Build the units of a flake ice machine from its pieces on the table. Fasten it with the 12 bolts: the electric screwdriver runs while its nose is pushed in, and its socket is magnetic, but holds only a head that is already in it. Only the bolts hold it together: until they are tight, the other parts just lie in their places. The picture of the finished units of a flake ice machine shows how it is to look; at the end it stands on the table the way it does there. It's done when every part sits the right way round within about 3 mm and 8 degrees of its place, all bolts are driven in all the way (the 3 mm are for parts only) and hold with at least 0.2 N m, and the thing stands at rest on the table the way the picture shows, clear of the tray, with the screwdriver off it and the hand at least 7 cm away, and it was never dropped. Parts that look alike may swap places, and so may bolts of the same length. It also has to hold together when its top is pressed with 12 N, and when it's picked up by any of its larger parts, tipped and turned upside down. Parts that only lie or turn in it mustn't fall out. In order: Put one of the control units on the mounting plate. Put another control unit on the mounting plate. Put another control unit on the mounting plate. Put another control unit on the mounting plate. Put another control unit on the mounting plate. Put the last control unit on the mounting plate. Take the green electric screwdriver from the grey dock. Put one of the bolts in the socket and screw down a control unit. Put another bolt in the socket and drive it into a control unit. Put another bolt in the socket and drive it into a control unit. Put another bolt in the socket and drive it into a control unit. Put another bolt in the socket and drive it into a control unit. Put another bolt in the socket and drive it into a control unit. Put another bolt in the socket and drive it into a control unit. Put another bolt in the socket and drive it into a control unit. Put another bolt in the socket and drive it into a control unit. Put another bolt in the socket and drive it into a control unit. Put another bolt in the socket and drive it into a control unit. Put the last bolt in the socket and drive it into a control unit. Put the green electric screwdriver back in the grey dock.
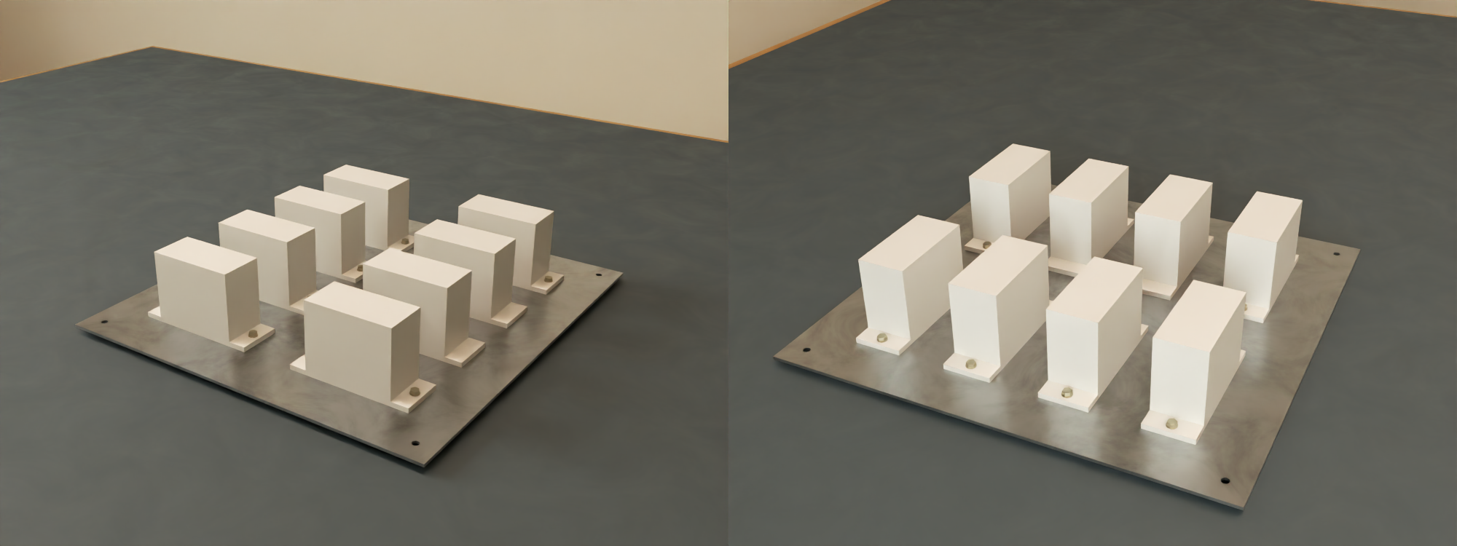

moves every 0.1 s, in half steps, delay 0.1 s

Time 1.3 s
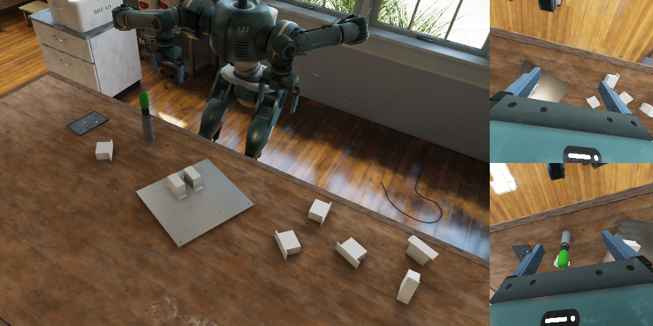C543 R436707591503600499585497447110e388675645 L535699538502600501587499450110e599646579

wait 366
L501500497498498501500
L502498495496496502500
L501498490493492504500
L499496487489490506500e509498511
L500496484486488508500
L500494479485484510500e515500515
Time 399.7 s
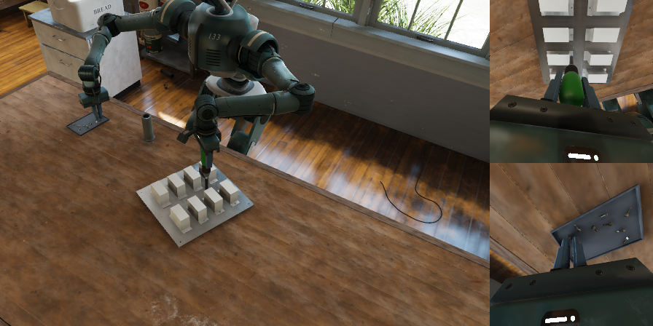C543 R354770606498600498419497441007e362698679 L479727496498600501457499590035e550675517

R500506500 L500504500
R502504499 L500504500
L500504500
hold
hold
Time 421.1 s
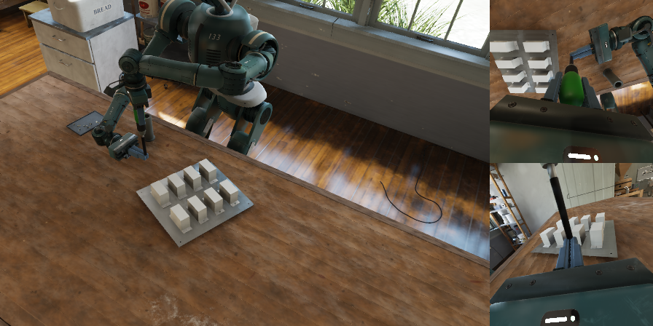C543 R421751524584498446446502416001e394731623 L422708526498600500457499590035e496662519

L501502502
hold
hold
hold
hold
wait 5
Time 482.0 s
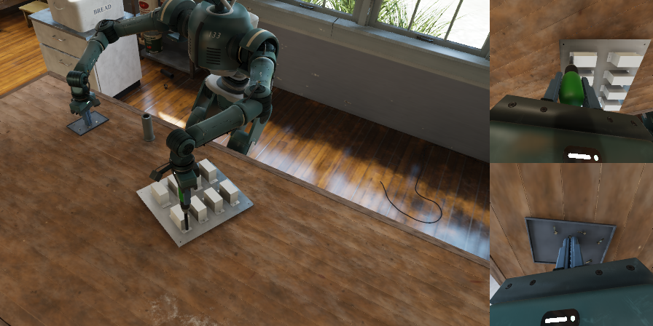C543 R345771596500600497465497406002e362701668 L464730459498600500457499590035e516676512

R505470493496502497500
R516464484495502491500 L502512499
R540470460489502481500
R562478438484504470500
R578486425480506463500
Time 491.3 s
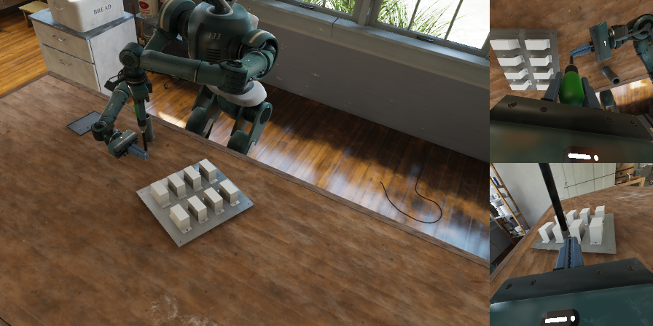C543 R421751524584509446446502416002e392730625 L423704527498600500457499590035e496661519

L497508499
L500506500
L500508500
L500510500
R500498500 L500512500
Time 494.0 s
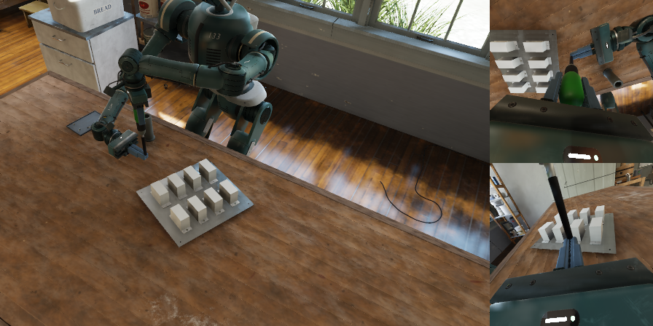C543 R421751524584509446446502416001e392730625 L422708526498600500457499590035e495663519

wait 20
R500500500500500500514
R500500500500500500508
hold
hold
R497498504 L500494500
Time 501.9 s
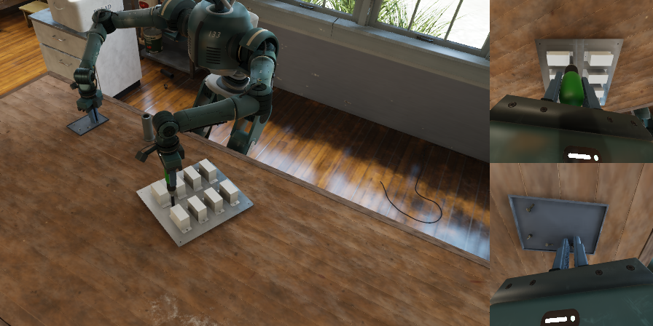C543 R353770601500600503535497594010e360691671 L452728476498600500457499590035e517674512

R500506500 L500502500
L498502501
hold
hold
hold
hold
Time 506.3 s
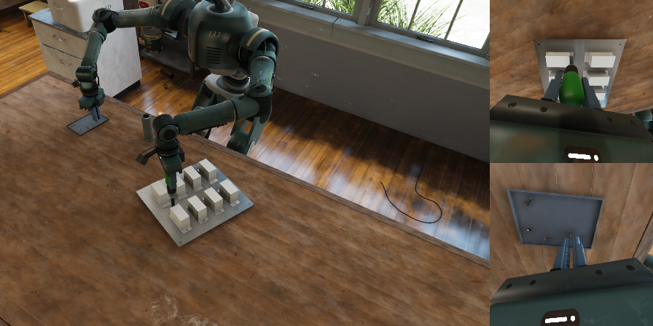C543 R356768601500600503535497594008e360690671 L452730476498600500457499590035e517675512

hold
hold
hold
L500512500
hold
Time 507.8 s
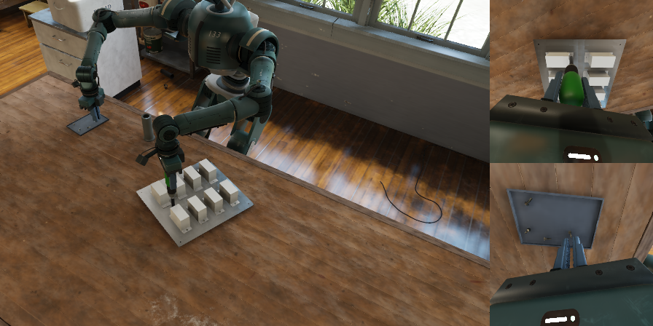C543 R356768601500600503535497594008e360690671 L452731476498600500456499590035e517675512

hold
hold
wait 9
R498504501 L501508502
R498508501 L501502502
R498512501 L501492502
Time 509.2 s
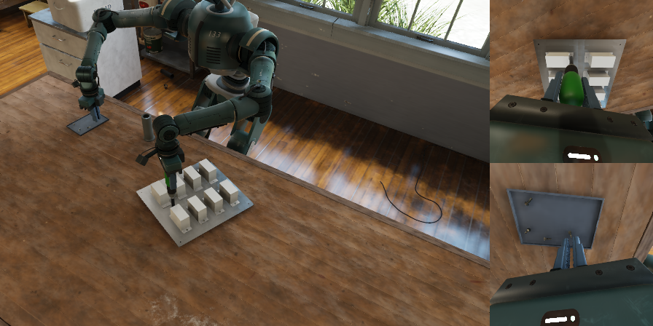C543 R356768601500600503535497594008e360690672 L452731476498600500457499590035e517675512

R497512499 L501478502
R498510501 L499454503
R501508502 L497430504
R501508502 L491426512
R500506500 L484432525
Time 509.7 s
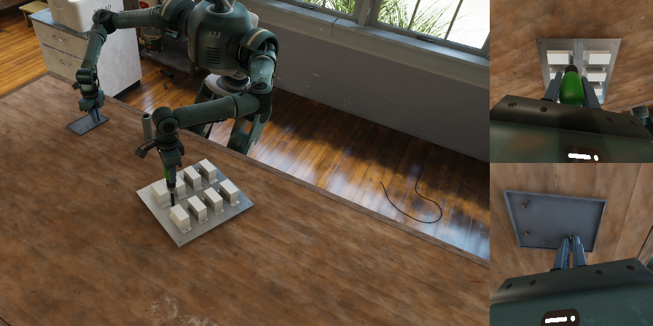C543 R355771601500600504535497594008e360691671 L452722476498600501457499590035e517672512

L473444547
R500502500 L463458569
L456472581
L452476586
L450478587
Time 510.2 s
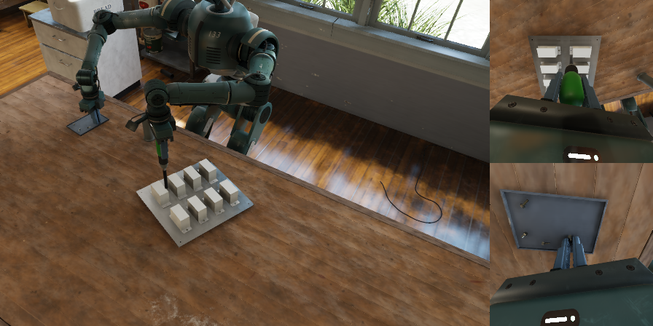C543 R355771601500600504535497594008e360691671 L444709490498600500457499590035e514666513

L451478589
L453478588e465480510
L453476588
L451476589
L450478587
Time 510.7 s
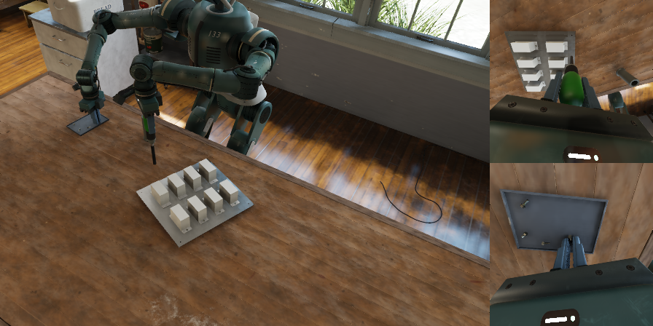C543 R355771601500600504535497594008e360691671 L432704513498600500457499590035e505662516

L460492568
L477508540
L491514516
hold
hold
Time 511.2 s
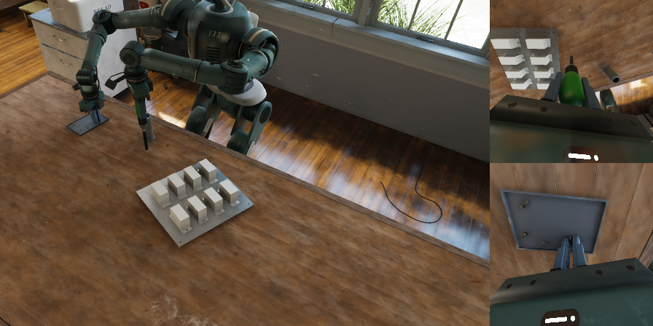C543 R355771601500600504535497594008e360691671 L423703527498600500457499590035e496661519

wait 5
R499500503500500500492
hold
R500500500
hold
hold
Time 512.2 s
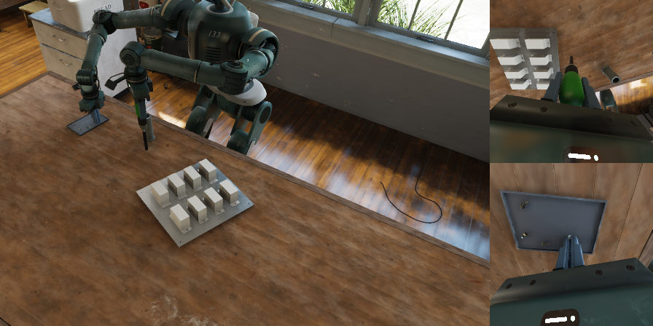C543 R355771601500600504535497594002e360691671 L423703527498600500457499590035e496661519

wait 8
R500492500
R500484500
R504472495498494496500
R514466488496486493500
R532470466488464486500
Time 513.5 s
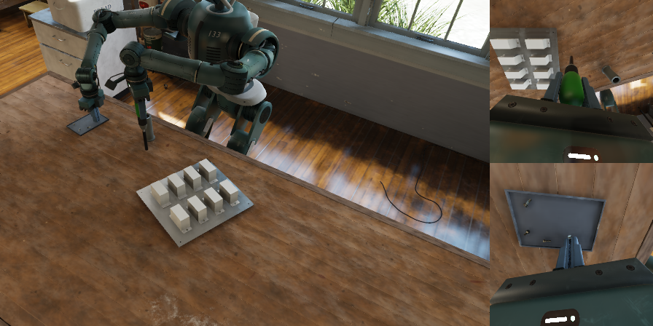C543 R356768601500600503534497594002e360690672 L423703527498600500457499590035e496661519

R550478445480440477500
R563486431471426473500
R569488426463420475500
R570490425458420478500e502520467
R569488423453422480500
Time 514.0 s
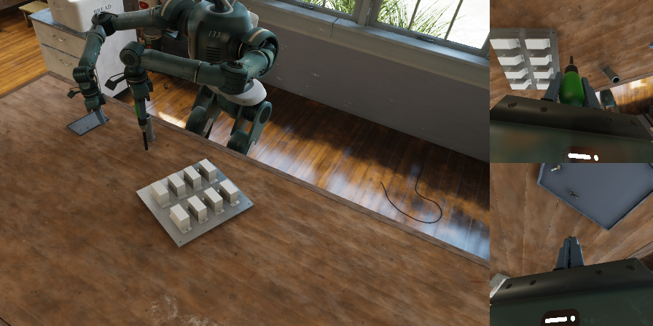C543 R368763587521597489483515597002e360692667 L423703527498600500457499590035e496661519

R569486423446424482500
R569486423441426485500
R568486424435430490500
R568486424432434492500
R568486424426438495500
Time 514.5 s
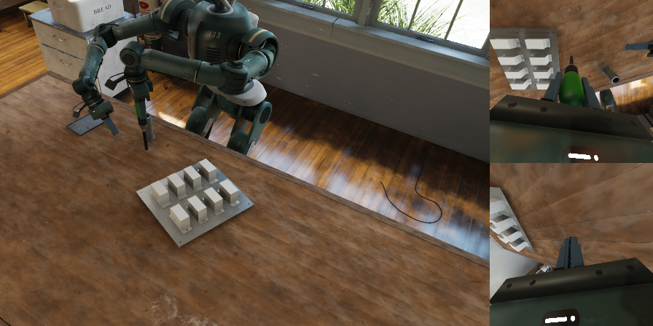C543 R385760567550581469435558548002e363701657 L423703527498600500457499590035e496661519

R567486427423442497500
R565484428419448499500
R564482426419454502500
R564482426415460503500
R563482428413466504500
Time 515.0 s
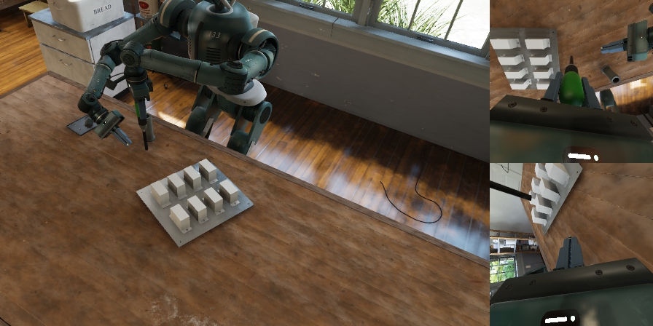C543 R402756546572552453432565466002e371716644 L423703527498600500457499590035e496661519

R560484435416472505500
R556484440421478505500
R544488448434486504500
R534490458447492504500
R524494473463496504500
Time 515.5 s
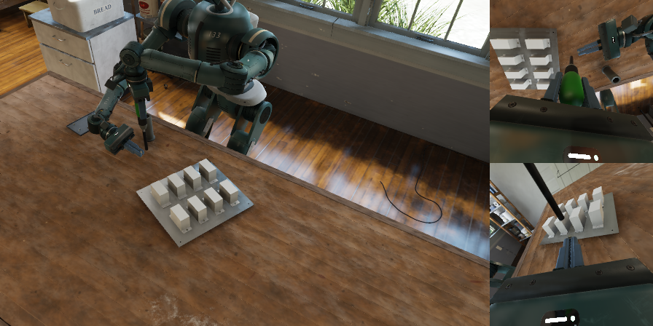C543 R417752528583518447444519419002e387727629 L423703527498600500457499590035e496661519

R516494484476498502500
R507496492
R503498496496500500500
R500500500
hold
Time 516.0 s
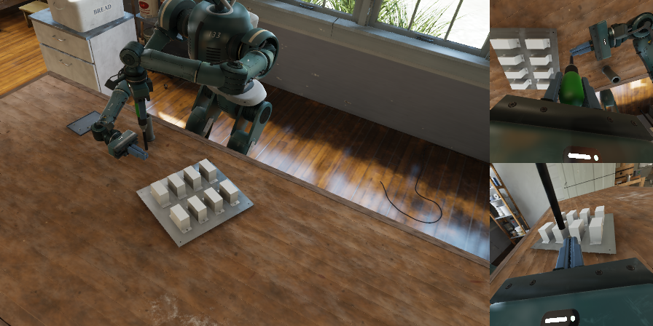C543 R421751524584508446445502416002e392729624 L423703527498600500457499590035e496661519

hold
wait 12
L500500500
L497504499
L495510496
L492514493
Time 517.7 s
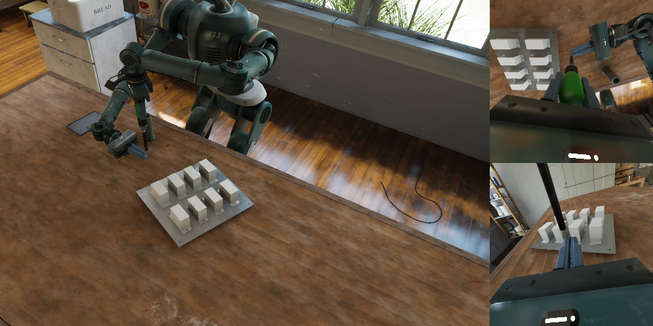C543 R421751524584508446445502416002e392729625 L423704527498600500457499590035e496661519

L493512492
L495508496
L499506498
L500508500
L501510502
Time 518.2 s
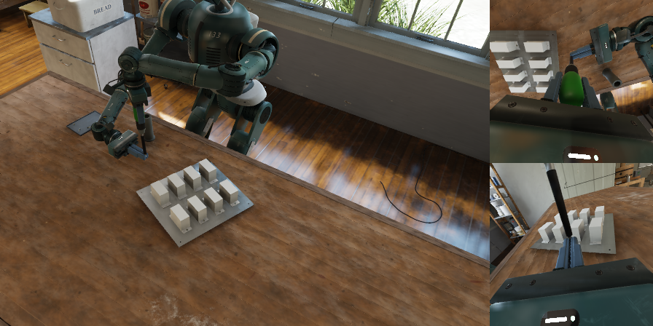C543 R421751524584508446445502416002e392729625 L422707526498600500457499590035e495663519

L501510502
L500510500
L502512499
L502512499
L500510500
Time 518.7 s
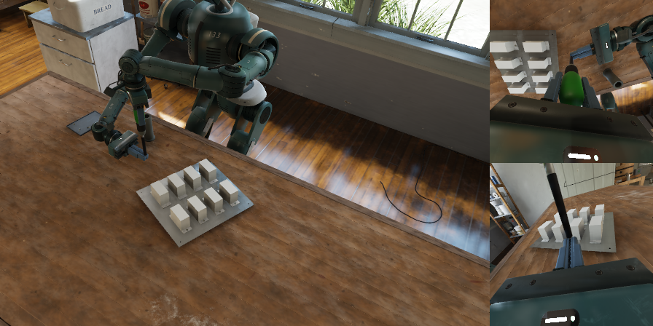C543 R421752524583509446445502416002e392729625 L422709526498600500457499590035e495664519

L500508500
hold
R500494500 L500502500
L500498500
L500496500
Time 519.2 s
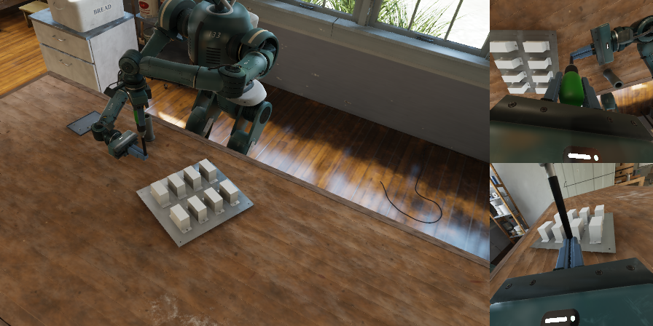C543 R421751524583509446445502416002e392729625 L422709526498600500457499590035e495664519

L500498500
hold
L501500502
hold
hold
hold
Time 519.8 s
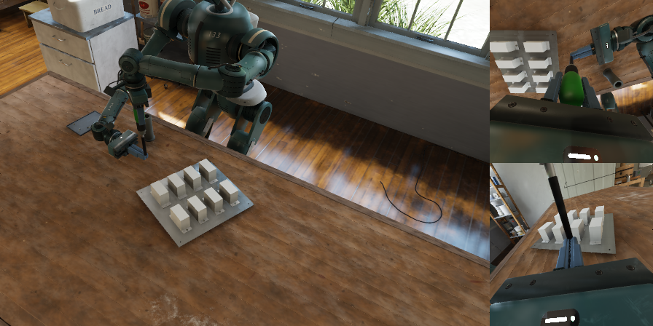C543 R421751524584509446445502416001e392729625 L422708526498600500457499590035e495663519

hold
hold
L500500500
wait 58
R500500500500500500514
R500500500500500500508
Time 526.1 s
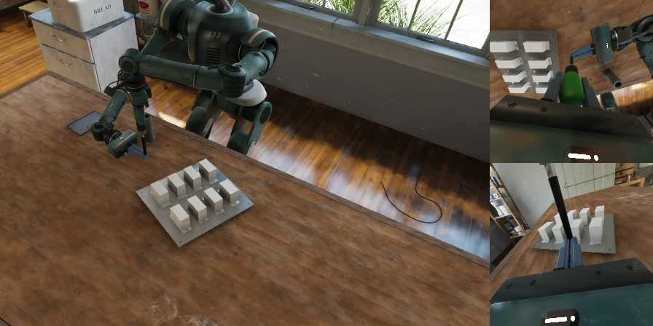C543 R421751524584509446445502416001e392729625 L422708526498600500457499590035e495664519

hold
hold
R495498503 L500494500
R488498507 L500486500
R475498516506500499500 L517480498
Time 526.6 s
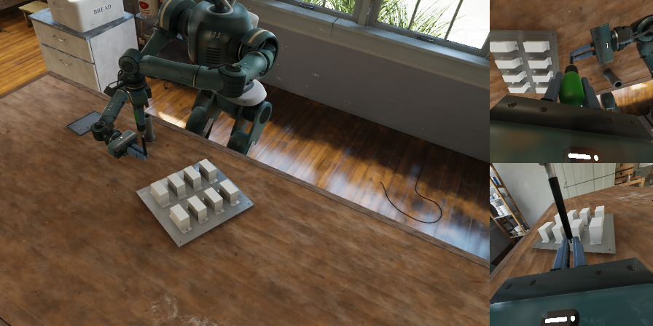C543 R420751524584509446445502416008e392729625 L422708526498600500457499590035e495664519

R463500525519502497500 L547484494
R453502531539506492505 L578494489e577494478
R450506534564510488500 L595504486
R446510539581516485500 L606508485
R447512541590522485497 L609510486
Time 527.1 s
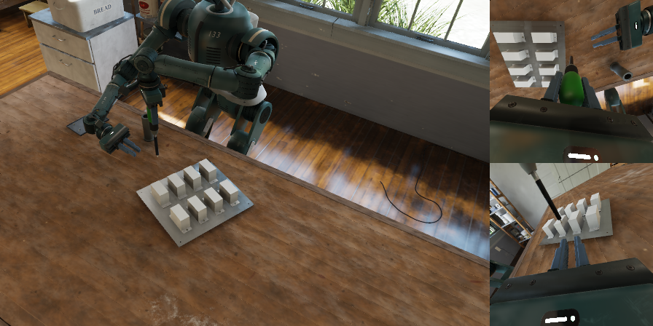C543 R411751531582519446443527423013e385726631 L436706524497600500457499590035e509662515

R446510539589528483500 L608508484
R446510539587534484500 L606508485
R444512540585538485500 L606508485
R444510540585542488500 L606508485
R444510540581546490500 L601510485
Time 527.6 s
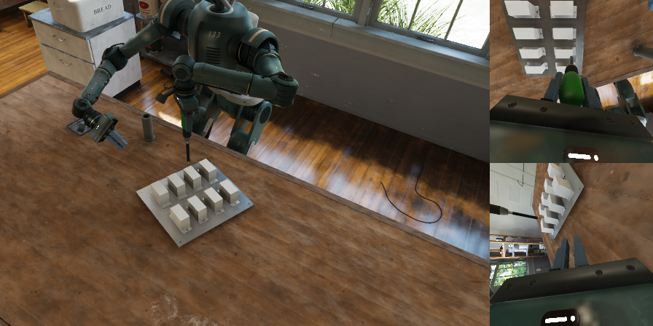C543 R396755542573549452438577483010e373715640 L464709520498600500457499590035e537667514

R444510540577550490500 L588516486
R443512541575554491500 L568528490
R443510541573558492500 L543542495
R441508542571564495500 L524550498
R443508541567568497500e482450512 L511550499
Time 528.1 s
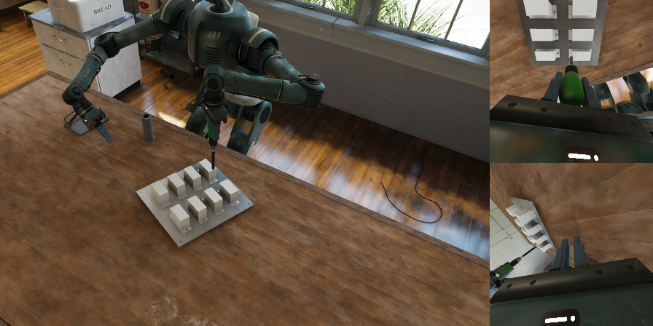C543 R382757554559572464457566562010e366704645 L484716517498600500457499590035e558673520

R443508541564570499500 L502542499
R441506542560572501500 L498530501
R441508542557576503500 L498516501
R441506542553578505500
R443506541550580507500
